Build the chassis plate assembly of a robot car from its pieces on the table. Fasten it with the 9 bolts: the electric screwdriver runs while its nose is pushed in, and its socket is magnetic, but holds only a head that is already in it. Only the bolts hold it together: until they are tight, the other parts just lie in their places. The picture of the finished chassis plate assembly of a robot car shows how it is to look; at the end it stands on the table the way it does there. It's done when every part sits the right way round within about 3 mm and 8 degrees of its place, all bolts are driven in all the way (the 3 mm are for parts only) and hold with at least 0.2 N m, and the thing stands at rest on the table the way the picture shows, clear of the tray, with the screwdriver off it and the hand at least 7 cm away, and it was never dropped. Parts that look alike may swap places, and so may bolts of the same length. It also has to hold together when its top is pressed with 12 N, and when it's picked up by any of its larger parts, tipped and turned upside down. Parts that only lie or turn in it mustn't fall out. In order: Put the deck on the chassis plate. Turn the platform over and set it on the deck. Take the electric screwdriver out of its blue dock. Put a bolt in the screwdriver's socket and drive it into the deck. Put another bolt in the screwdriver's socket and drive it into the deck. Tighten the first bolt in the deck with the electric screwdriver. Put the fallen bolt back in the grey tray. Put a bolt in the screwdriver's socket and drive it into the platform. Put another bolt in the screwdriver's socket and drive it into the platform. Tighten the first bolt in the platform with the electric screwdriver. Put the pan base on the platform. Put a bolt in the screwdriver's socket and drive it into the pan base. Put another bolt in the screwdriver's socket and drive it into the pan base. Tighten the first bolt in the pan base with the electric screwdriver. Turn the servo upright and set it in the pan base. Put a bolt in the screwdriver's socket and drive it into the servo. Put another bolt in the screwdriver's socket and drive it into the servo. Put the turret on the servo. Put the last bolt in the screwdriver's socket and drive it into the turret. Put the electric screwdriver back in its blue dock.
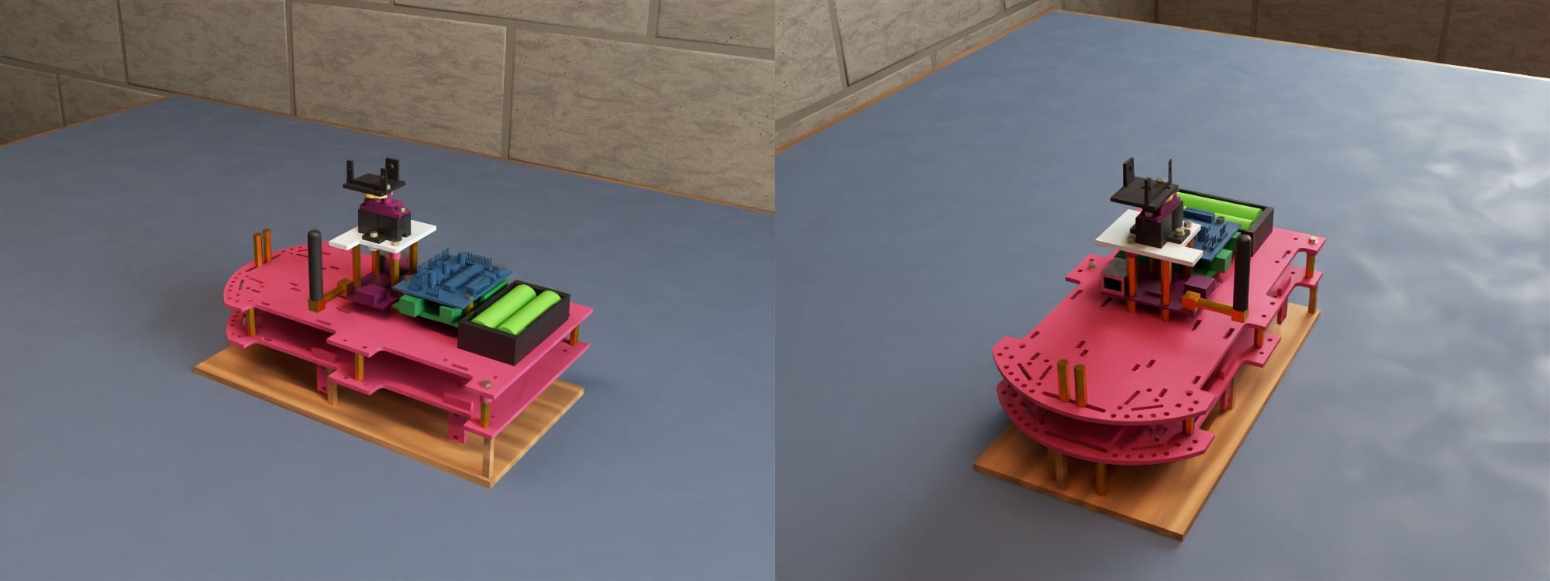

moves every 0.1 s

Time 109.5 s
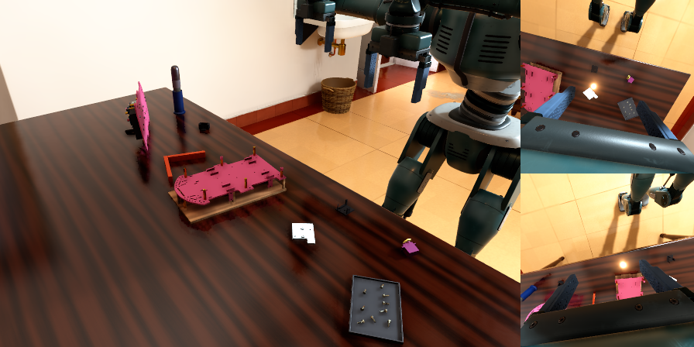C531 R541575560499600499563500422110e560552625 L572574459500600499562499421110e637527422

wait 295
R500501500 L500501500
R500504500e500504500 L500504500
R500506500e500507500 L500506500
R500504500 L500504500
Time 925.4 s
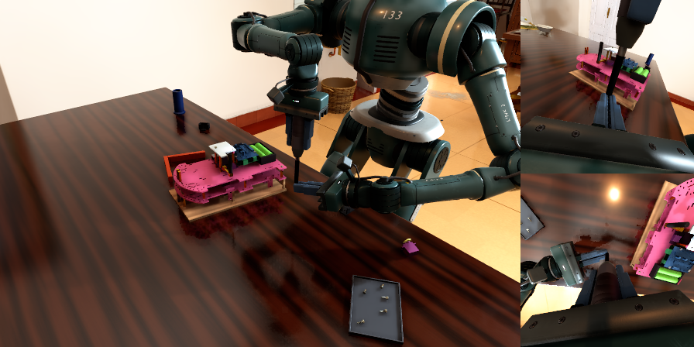C531 R525607461500600501414500552031e494558530 L524635461418523552553501585002e643613444

Re499497501
hold
hold
hold
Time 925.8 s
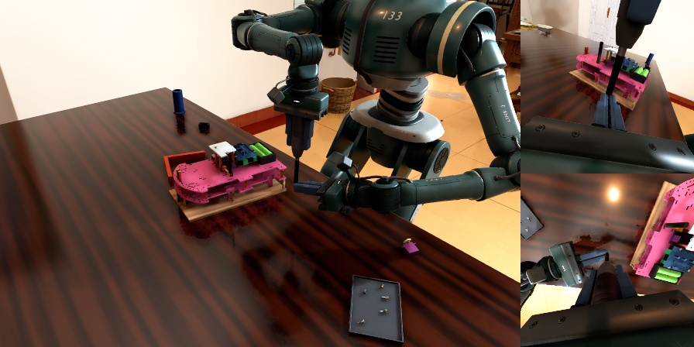C531 R525607461500600501414499551031e494557530 L524635461418523552553501584002e643613443

R501503500
R501501500
R501499500
R501499500
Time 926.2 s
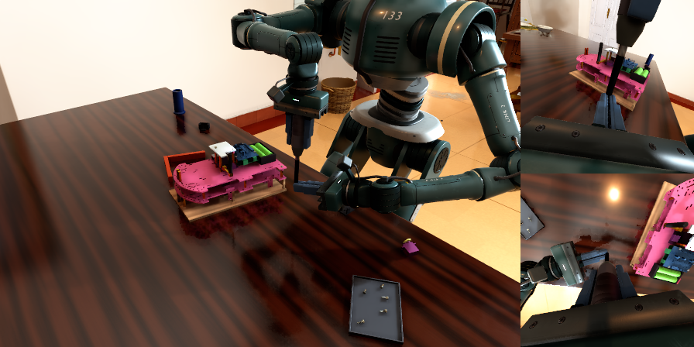C531 R525606461500600501414500552031e494556530 L524634461418522552553501585001e643613443

hold
hold
hold
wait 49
L500499501500500500514
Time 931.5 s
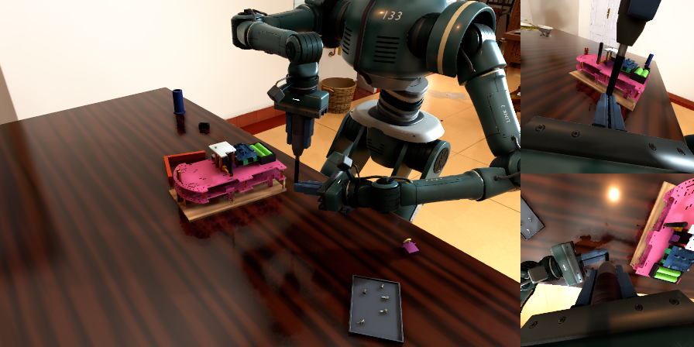C531 R525606461500600501414500552031e494556530 L524634461418522552553501585002e643613444

R500500500 L500499501500500500508
R500499500
R500499500 L500499500
R501497500
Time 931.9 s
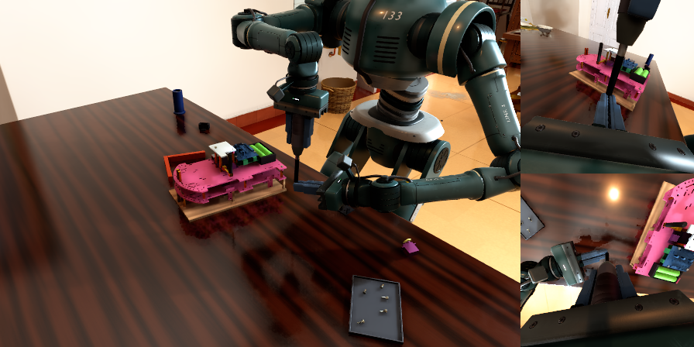C531 R525606461500600501414500552031e494556530 L524634461418523552553501585002e643613443

R501491500
R497485502 L503500499
R486480510 L510498494
R475479519 L518495486500499498500
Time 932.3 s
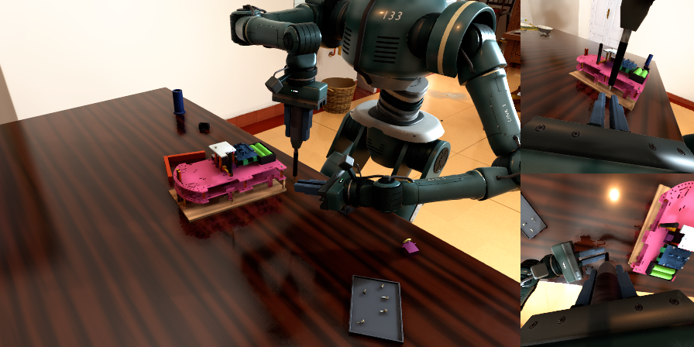C531 R523601463500600501414500552031e492553532 L526633460417522552553501585009e645613443

R465481527 L525489476498498493500
R460485531 L529484467497496488500
R457487532 L530481461496495484500
R457487532 L529479459496494482500
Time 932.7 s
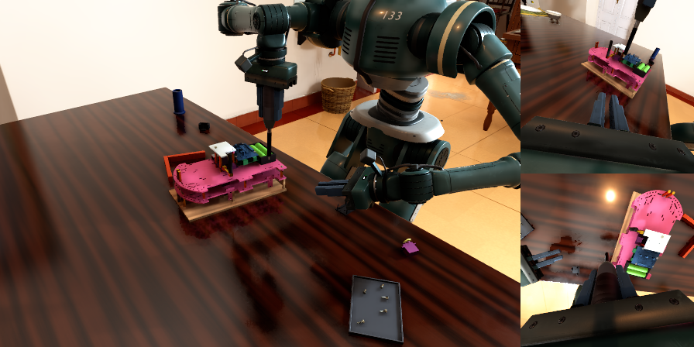C531 R506594475501600501414500552031e483551547 L537627447420538546548496587009e655597434

R457487533 L528479458496494482500
R459489532 L529479458495493482500
R464491527 L529479458495493482500
R472495521 L528479458495492483500
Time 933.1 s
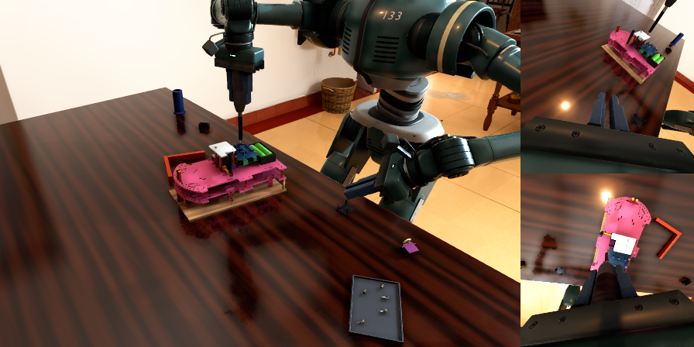C531 R489589488501600501414500552031e477550562 L550618428429561535537490592009e662575427

R484504511 L529479458494492483500
R495510504 L530479458494492483500
L530478458494491483500
R500501500 L530477458494491483500
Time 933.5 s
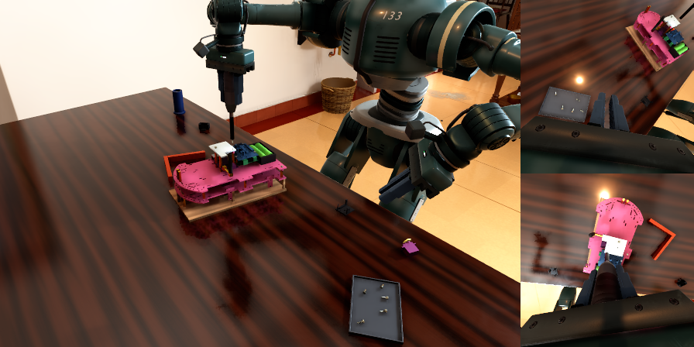C531 R485592492500600501414500552031e476551566 L563608410443580520522491597009e664564427

L530477459494491484500
L528479461494491485500
L524482466494493487500
L519486473495494490500
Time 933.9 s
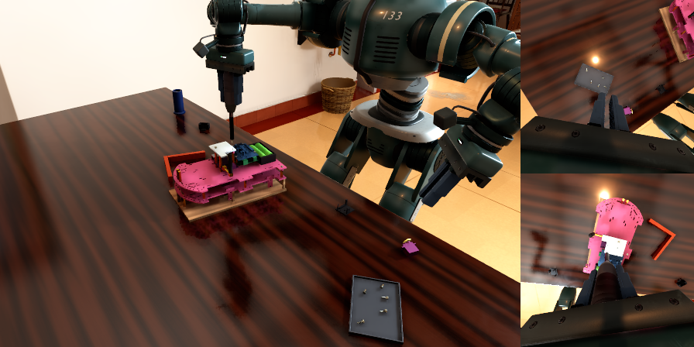C531 R485592492500600501414500552031e476551566 L575599394460592507508496600009e662564425

L513491482497496493500
L508495489498498495500
L503498495
hold
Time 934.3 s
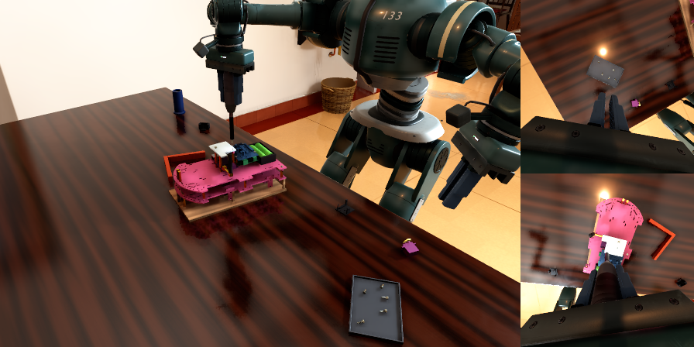C531 R485592491500600501414500552031e476551566 L579596388467594502504499600009e659565424

L500500500
hold
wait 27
R501501500
R501503501
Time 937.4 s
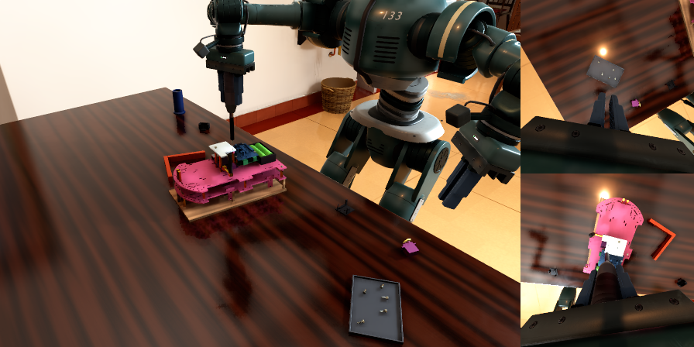C531 R485592491500600501414500552031e476551566 L579596388467594502504499600009e659565424

R500504501
R500504500
R501505500
R501505500
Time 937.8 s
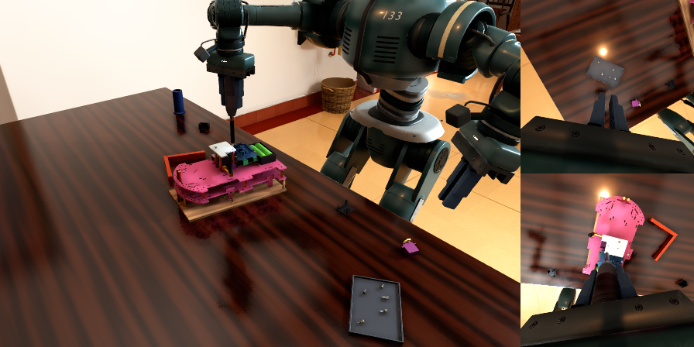C531 R485594492500600501414500552031e476552566 L579596388467594502504499600009e659565424

R500503500
R500502500
R500502500
hold
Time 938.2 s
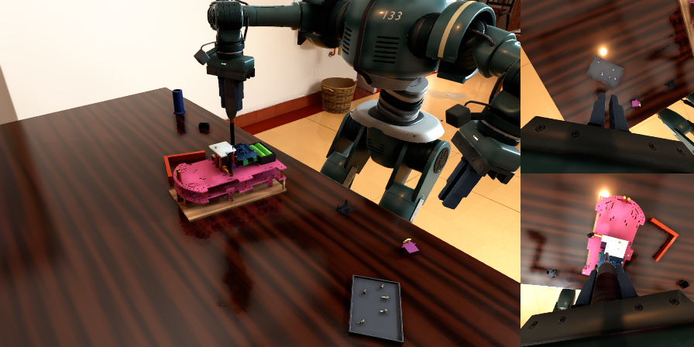C531 R485596492500600501414500552031e476553566 L579596388467594502504499600009e659565424

R500501500
hold
R500501500
R500501500
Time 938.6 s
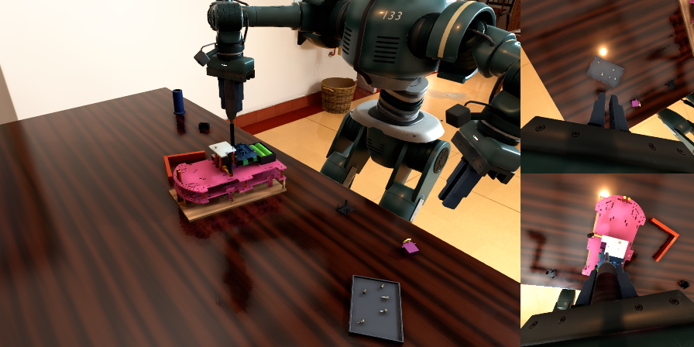C531 R485597492500600501414500552031e476553566 L579596388467594502504499600009e659565424

R501501501
R501501501
R500501500
R500501500
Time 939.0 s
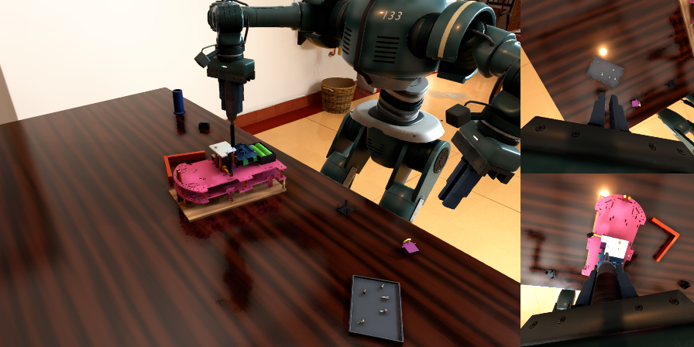C531 R485597492500600501414500552031e476554566 L579596388467594502504499600009e659565424

R500501500
R500501500
R500501500
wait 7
Re500512498
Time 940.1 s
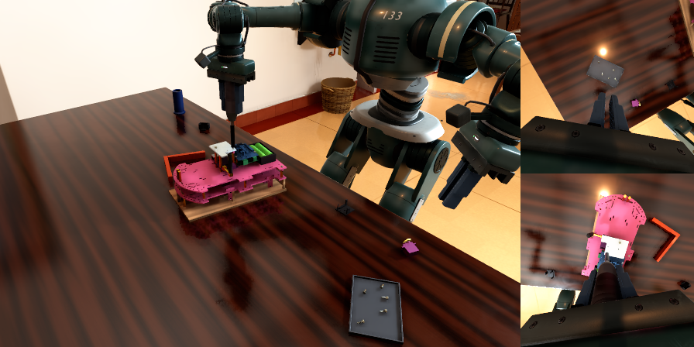C531 R485598492500600501414500552031e476554566 L579596388467594502504499600009e659565424

Le501497501
Re500505499
Le502496501
R500501500
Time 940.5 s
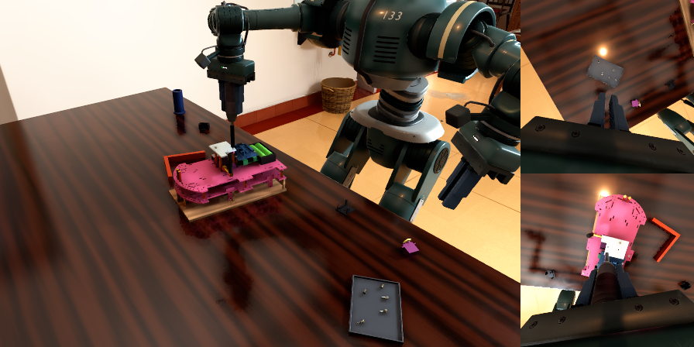C531 R485598492500600501414500552031e476557566 L579596388467594502504499600009e659566424

hold
hold
hold
hold
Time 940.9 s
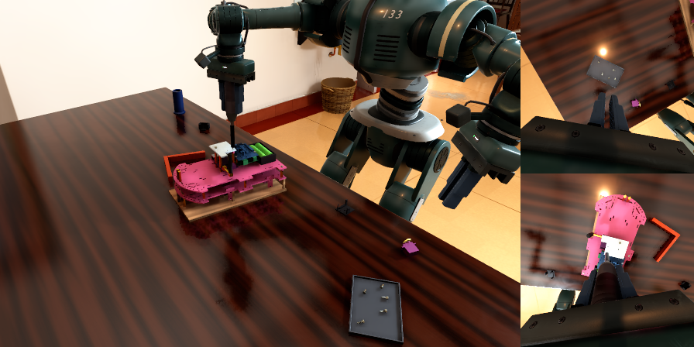C531 R485598492500600501414500552031e476556566 L579596388467594502504499600009e659565424

hold
hold
hold
hold
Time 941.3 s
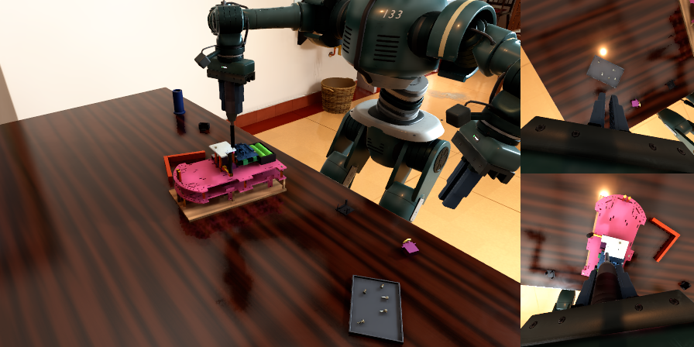C531 R485598492500600501414500552031e476556566 L579596388467594502504499600009e659565424

hold
hold
hold
hold
hold
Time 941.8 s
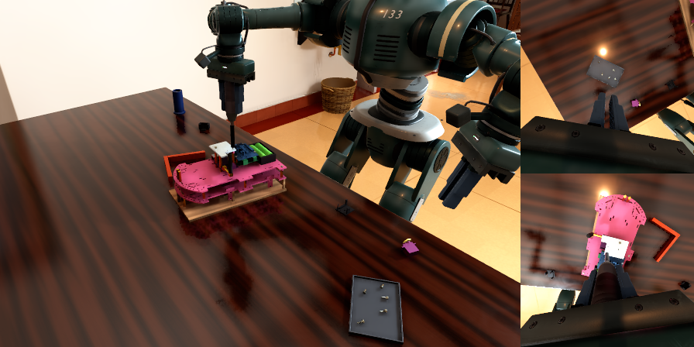C531 R485598492500600501414500552031e476556566 L579596388467594502504499600009e659565424

hold
hold
hold
hold
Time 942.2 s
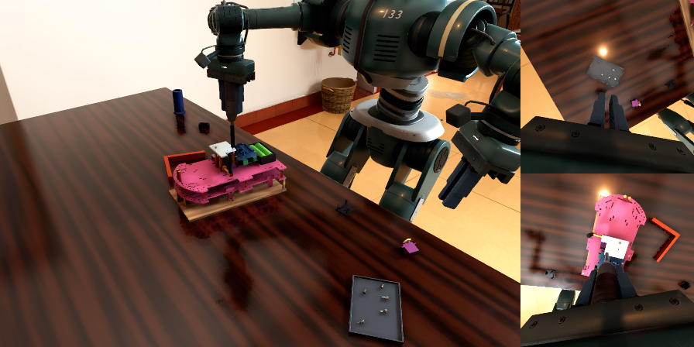C531 R485598492500600501414500552031e476556566 L579596388467594502504499600009e659565424

hold
hold
hold
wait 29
R500501499
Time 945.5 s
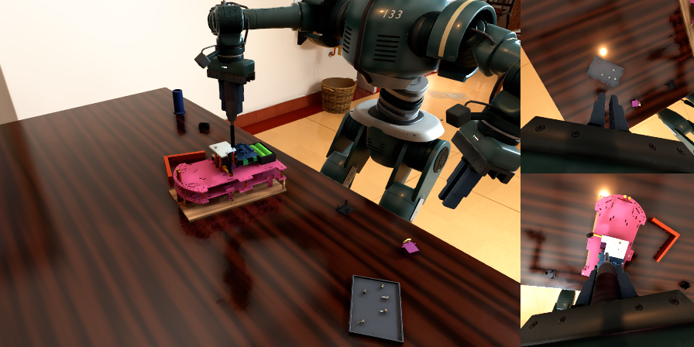C531 R485598492500600501414500552031e476556566 L579596388467594502504499600009e659565424

R500500499
hold
R500500499
hold
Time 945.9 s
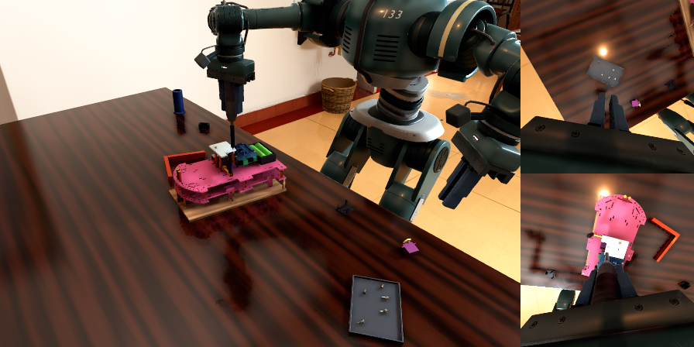C531 R485598492500600501414500552031e476556565 L579596388467594502504499600009e659565424

R499499499
hold
R500500500
hold
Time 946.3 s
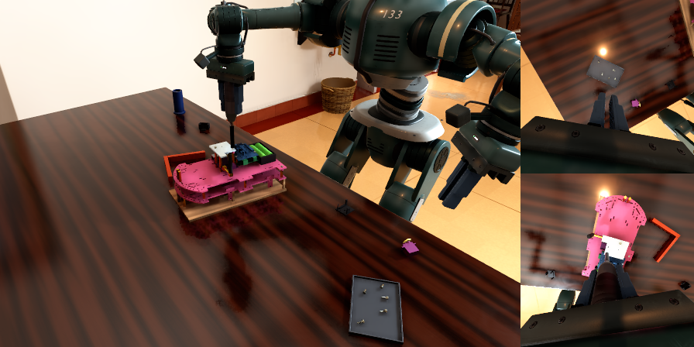C531 R485598491500600501414500552031e476556565 L579596388467594502504499600009e659565424

hold
hold
hold
Re500505499
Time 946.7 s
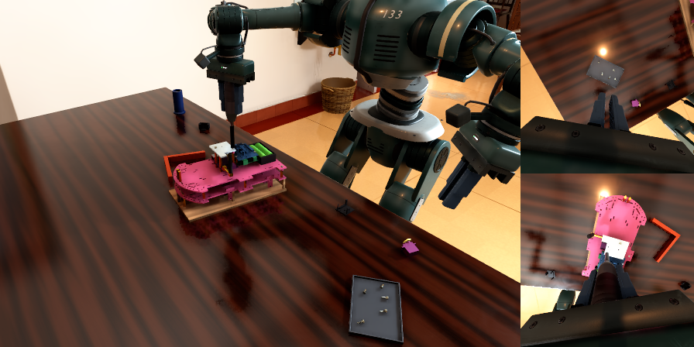C531 R485598491500600501414500552031e476556566 L579596388467594502504499600009e659565424

Le501500500
hold
hold
hold
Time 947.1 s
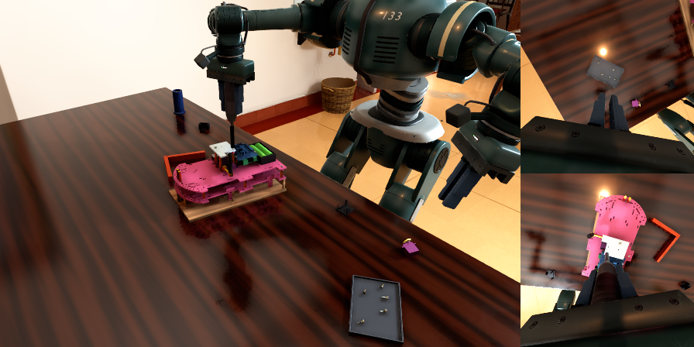C531 R485598491500600501414500552031e476557565 L579596388467594502504499600009e659565424

hold
hold
hold
hold
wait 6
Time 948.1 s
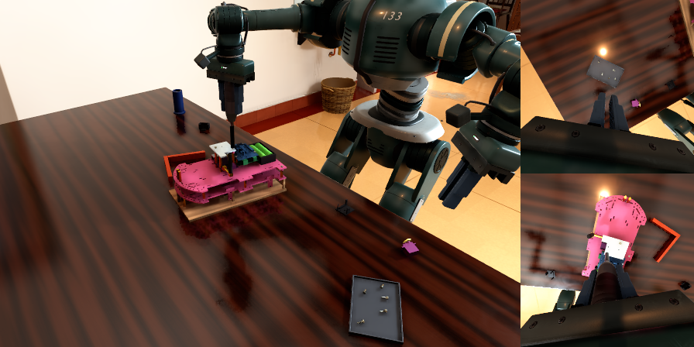C531 R485598491500600501414500552031e476557565 L579596388467594502504499600009e660565424

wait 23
R500500500
R500502500
R500504500
R500505500
R500505500
R500505500
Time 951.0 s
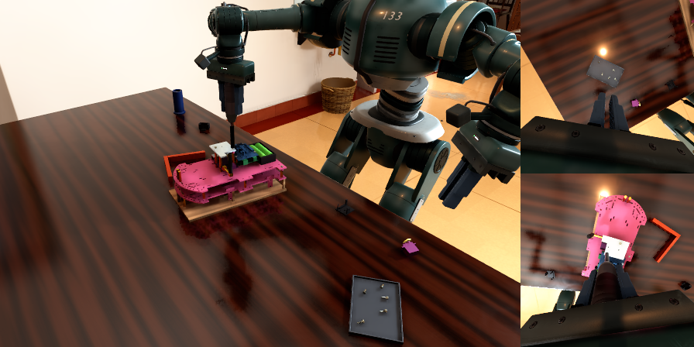C531 R485598491500600501414500552031e476558565 L579596388467594502504499600009e659565424

R500505500
R500505500
R500506500
hold
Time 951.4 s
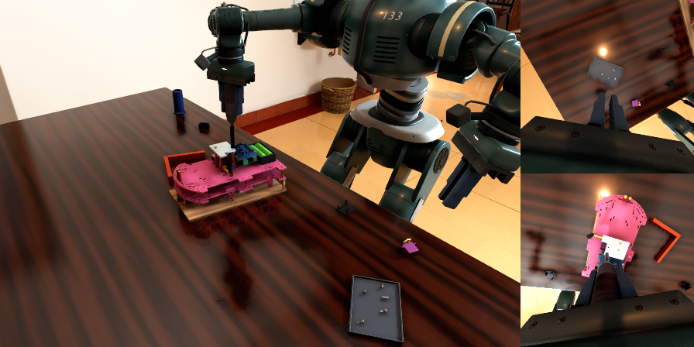C531 R485599491500600501414500552031e476558565 L579596388467594502504499600009e659565424

hold
hold
hold
R500505500
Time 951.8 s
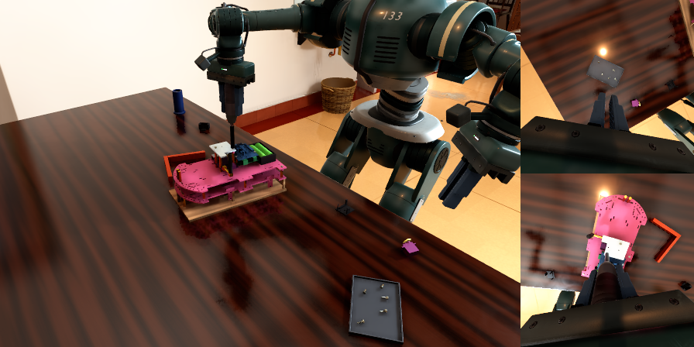C531 R485599491500600501414500552031e476558565 L579596388467594502504499600009e659565424

R500506500
hold
hold
hold
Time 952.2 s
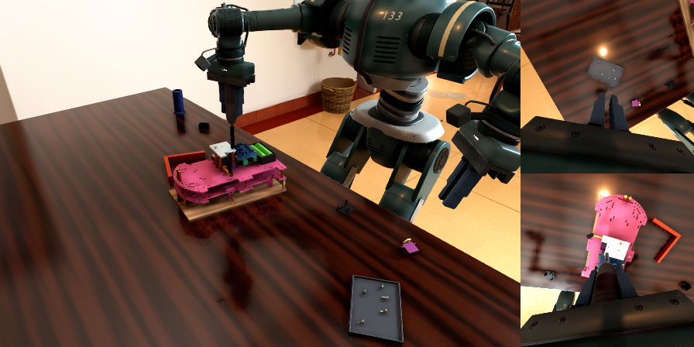C531 R485599491500600501414500552031e476558565 L579596388467594502504499600009e659565424

hold
R500506500
hold
hold
